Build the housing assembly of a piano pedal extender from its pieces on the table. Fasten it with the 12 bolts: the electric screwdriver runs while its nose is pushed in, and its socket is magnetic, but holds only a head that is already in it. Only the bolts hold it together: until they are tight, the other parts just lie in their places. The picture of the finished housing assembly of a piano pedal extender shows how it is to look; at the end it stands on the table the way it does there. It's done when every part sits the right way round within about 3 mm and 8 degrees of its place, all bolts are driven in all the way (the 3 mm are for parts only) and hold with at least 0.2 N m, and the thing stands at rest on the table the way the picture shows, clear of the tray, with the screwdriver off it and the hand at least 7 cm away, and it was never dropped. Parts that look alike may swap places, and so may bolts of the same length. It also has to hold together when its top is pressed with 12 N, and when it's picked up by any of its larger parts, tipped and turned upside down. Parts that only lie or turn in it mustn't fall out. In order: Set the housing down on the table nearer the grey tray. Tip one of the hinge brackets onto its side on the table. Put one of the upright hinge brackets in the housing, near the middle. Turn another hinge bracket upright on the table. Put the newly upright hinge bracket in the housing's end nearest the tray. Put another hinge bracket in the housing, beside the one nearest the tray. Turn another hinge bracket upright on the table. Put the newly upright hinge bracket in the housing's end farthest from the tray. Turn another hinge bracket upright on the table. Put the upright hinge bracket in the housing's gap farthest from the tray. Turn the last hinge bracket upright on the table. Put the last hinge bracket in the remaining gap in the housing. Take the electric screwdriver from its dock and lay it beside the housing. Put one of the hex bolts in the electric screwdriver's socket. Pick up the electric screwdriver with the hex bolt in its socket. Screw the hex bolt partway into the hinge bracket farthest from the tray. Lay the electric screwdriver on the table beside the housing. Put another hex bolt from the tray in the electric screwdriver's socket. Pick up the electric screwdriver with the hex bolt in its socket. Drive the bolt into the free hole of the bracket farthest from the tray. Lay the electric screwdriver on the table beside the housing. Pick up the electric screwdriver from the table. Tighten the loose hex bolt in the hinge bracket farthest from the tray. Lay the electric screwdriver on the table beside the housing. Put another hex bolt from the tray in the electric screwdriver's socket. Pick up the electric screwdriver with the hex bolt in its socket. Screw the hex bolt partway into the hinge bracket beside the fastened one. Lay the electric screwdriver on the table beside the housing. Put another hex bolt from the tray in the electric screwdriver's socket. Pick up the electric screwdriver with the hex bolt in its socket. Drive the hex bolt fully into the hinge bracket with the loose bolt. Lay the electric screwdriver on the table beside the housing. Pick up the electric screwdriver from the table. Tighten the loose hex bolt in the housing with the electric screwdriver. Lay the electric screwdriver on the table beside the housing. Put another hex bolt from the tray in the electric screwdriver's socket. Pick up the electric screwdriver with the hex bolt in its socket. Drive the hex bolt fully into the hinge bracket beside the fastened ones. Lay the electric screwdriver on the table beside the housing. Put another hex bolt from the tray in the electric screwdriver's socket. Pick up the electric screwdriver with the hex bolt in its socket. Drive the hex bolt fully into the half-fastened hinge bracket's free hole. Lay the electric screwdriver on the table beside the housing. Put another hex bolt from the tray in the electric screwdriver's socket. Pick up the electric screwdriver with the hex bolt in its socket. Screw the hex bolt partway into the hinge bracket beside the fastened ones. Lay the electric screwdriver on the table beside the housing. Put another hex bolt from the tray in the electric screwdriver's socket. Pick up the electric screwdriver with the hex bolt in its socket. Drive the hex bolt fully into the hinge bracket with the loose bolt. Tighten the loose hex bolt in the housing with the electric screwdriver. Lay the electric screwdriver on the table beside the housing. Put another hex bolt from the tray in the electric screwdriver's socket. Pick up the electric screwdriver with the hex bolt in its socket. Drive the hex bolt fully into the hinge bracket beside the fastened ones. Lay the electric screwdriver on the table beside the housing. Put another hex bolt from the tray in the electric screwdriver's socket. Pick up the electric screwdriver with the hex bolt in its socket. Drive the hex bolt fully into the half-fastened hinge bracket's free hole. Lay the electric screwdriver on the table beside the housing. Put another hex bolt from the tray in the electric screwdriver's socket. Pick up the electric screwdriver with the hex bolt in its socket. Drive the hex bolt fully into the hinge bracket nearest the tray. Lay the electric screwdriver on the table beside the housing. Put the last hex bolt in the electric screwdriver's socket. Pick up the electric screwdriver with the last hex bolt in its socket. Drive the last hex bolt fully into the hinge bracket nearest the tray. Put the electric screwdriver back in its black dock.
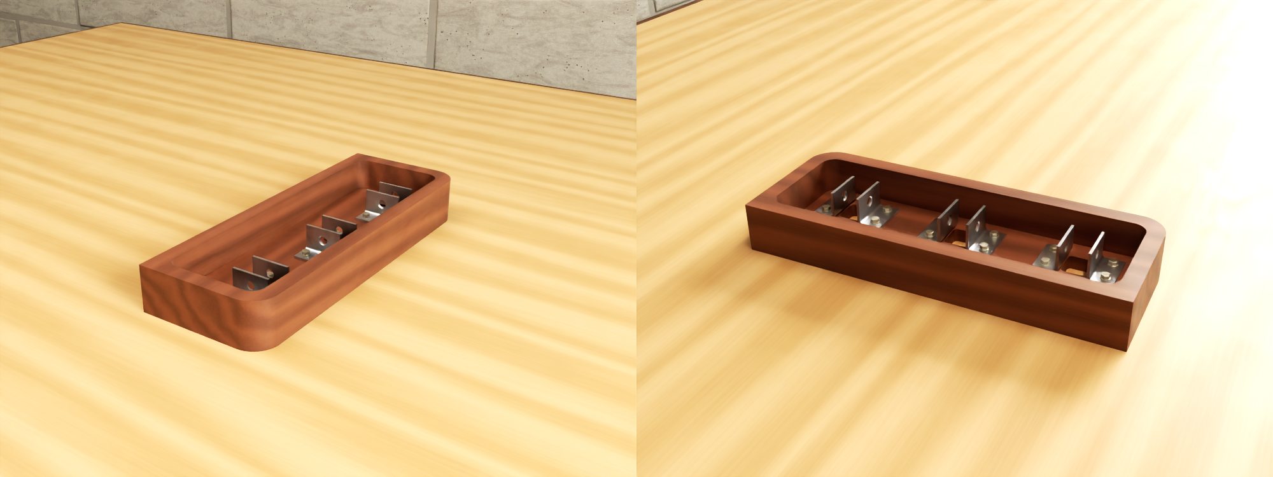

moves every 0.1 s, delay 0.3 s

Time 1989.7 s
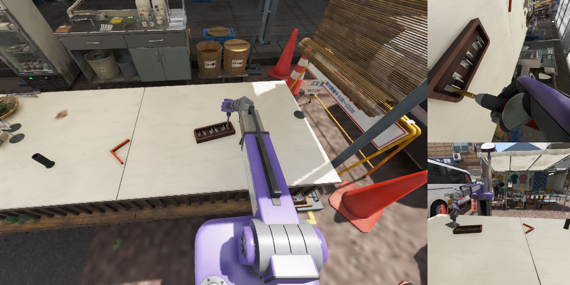C554 R523684447525571565404513523010t515537621i521565623m504557621r488558620l472559608e538638386 E495554

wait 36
R501498500
hold
hold
R500499499
hold
hold
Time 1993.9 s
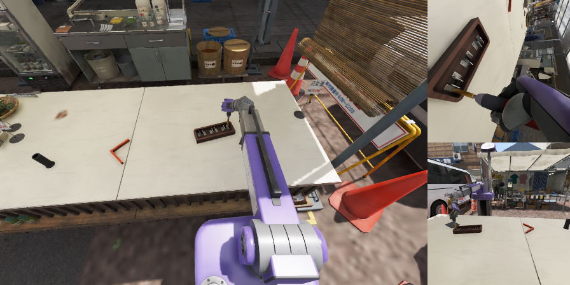C554 R523684448525572565404513523010t515537621i521565623m504557621r488558620l472559608e538638386 E495554

R501499499
hold
R501499499
hold
R500499499
hold
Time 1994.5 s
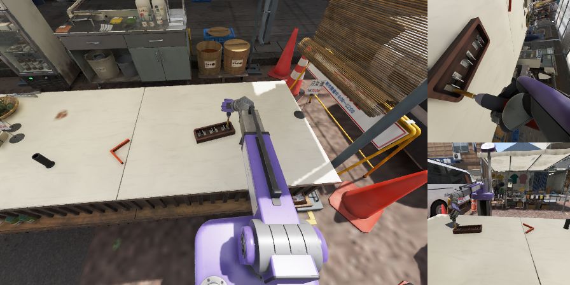C554 R523685448525572565404513523010t515537621i521565623m504557621r488558620l472559608e538639386 E495554

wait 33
R501499498
R500499498
R500499498
hold
Rt502512495
R501499499
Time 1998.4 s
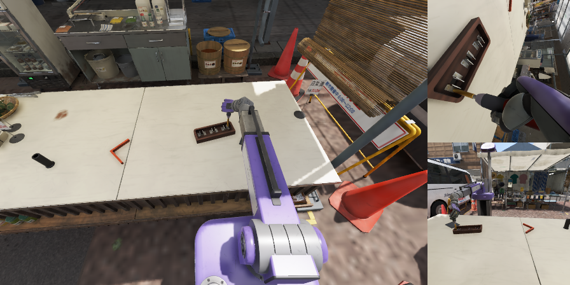C554 R523685448525571565404513523010t515537621i521565623m504557621r488558620l472559608e538639386 E495554

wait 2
R500499498
hold
R500499499
R501499499
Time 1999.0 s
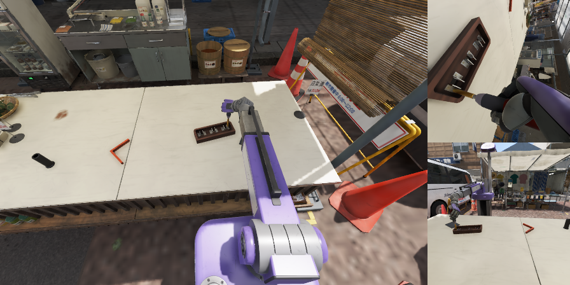C554 R523685448525571565404513523009t515537621i521565623m504557621r488558620l472559608e538639386 E495554

hold
hold
R500500499
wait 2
R501499499
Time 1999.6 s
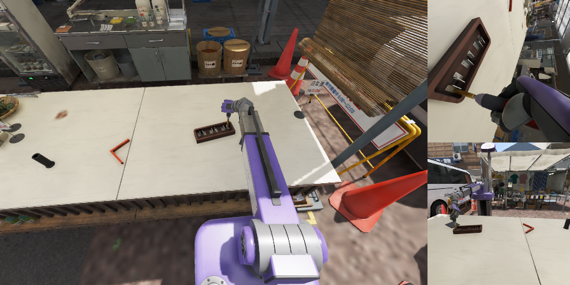C554 R523686448525571565404513523009t515537621i521565623m504557621r488558620l472559608e538640386 E495554

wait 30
R501497499
hold
hold
R500497499
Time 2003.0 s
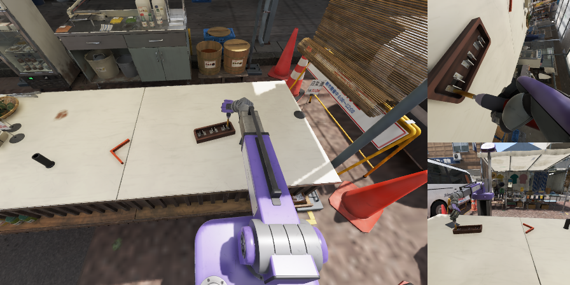C554 R523686448525572565404513523009t515537621i521565623m504557621r488558620l472559608e538640386 E495554

hold
hold
hold
hold
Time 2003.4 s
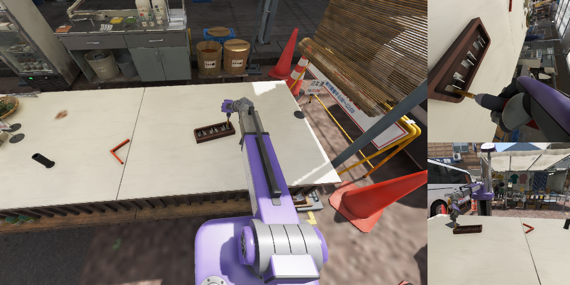C554 R523685448525571565404513523009t515537621i521565623m504557621r488558620l472559608e538639386 E495554

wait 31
R500499498
hold
hold
hold
hold
R500499498
hold
hold
R501499499
hold
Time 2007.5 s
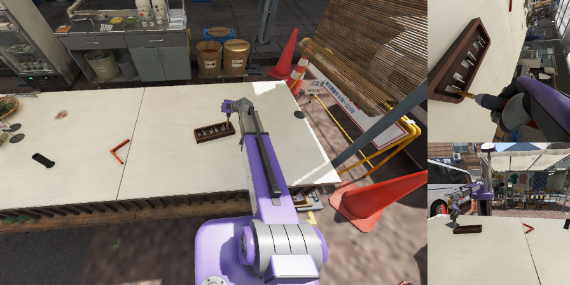C554 R523686447525571565404513523009t515537621i521565623m504557621r488558620l472559608e537639386 E495554

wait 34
Rt502516493i499488497m500499499
R500500499t504525487i499482495m500496498
R500501499t504527486i499481495m500495498
R500501499t505528485i500480494r500499500
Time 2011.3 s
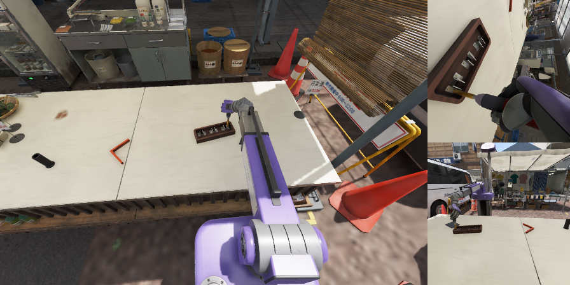C554 R523686447525571565404513523009t515537621i521565623m504557621r488558620l472559608e537640386 E495554

R501502499t505527486
R501502499
R501502499l500499500
hold
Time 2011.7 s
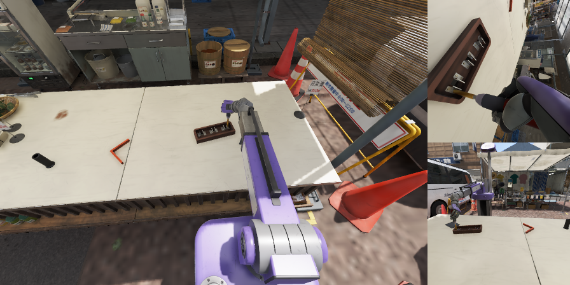C554 R523686447525571565404513523005t514538620i521565623m504552619r488557620l472559608e537640386 E495554

R501502499
hold
hold
R501502499
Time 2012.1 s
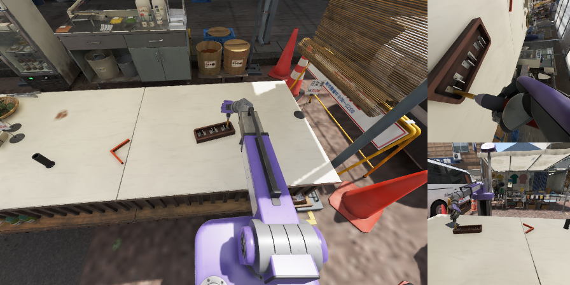C554 R523686447525571566403513523005t514539620i522564623m504552619r488557620l473558608e537640386 E495554

hold
hold
R500502499
hold
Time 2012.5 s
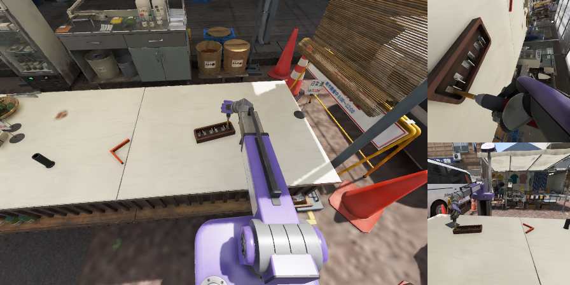C554 R523687447525571566403512523005t513539620i522564623m504552619r488557620l473558608e537641386 E495554

hold
R501502499
hold
R501503499
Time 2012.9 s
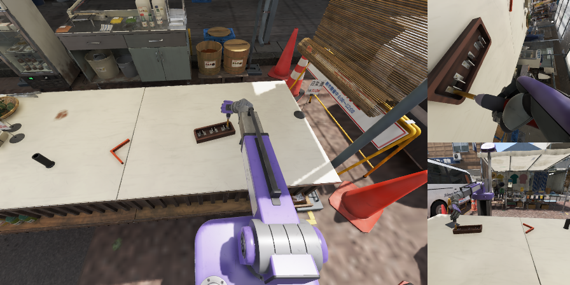C554 R523687447525571566403512523005t513539620i522564623m504552619r488557620l473558608e537641386 E495554

hold
hold
hold
R501503499
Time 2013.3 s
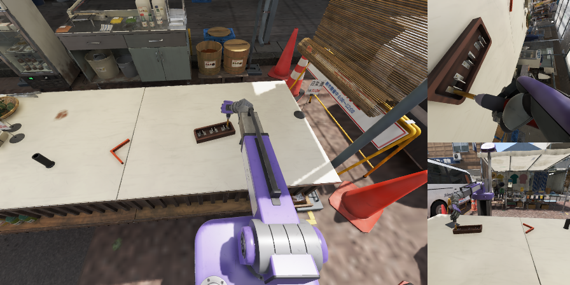C554 R523687447525571566403512523004t513539620i522564623m504552619r488557620l473558608e537641386 E495554

hold
hold
hold
R501503499
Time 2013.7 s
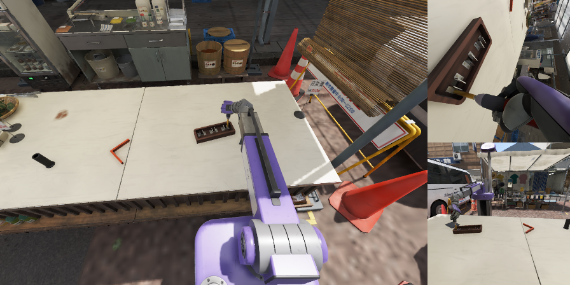C554 R523687447525571566403512523004t513539620i522564623m504552619r488557620l473558608e537641386 E495554

hold
hold
R501503499
hold
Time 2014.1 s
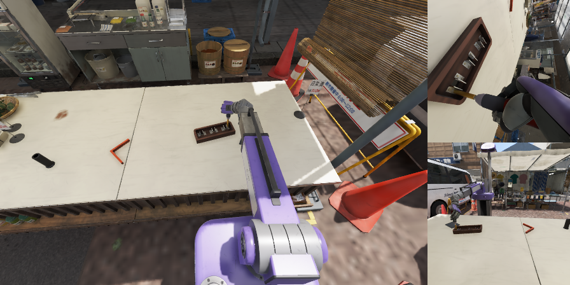C554 R523687447525571566403512523004t513539620i522564623m504552619r488557620l473558608e537641386 E495554

hold
hold
hold
hold
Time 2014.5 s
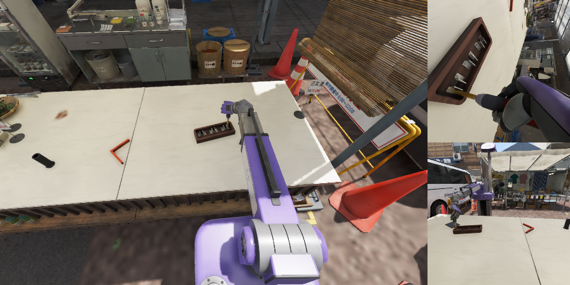C554 R523688447525571566403512523004t513539620i522564623m504552619r488557620l473558608e537642386 E495554

hold
hold
hold
hold
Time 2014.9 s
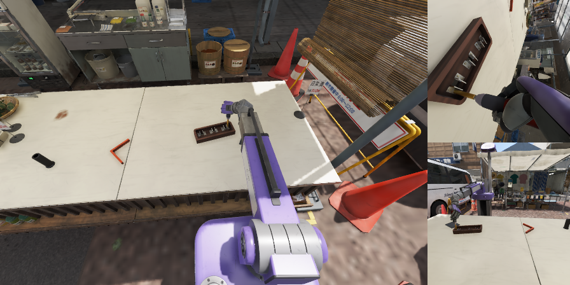C554 R523688447525571566403512523004t513539620i522564623m504552619r488557620l473558608e537642386 E495554

R501502499499500500500
hold
Rt506522488
hold
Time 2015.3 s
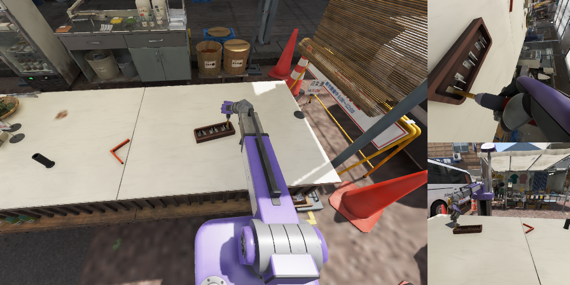C554 R523688447525571566403512523001t512542619i522563623m504553620r488557620l472558608e538642386 E495554

hold
hold
hold
hold
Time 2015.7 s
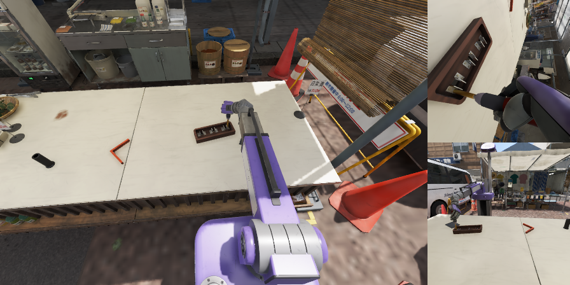C554 R523688448525571566403512523001t512542618i522563623m504553620r488557620l472558608e537642386 E495554

hold
Rt506518491i498484496m501500500
R500500500t505515493i498486496m500501500
R500498500t505513495i498488497m500502501
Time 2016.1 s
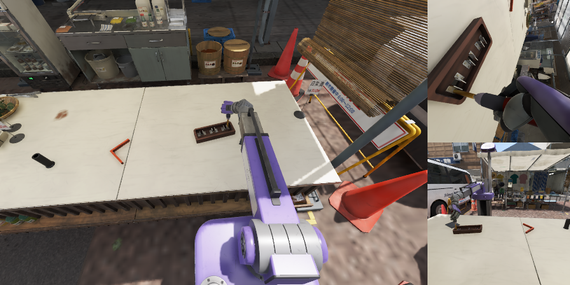C554 R523688448525571566403512523001t513542618i522563623m504553620r488557620l472558608e537642386 E495554

R500497501t504512495i499488497
R502498503497500501500t504511496i500489497m500502501
R505499507494500503500t504511496i500490497
R508500512490500506500t504510497i499490498
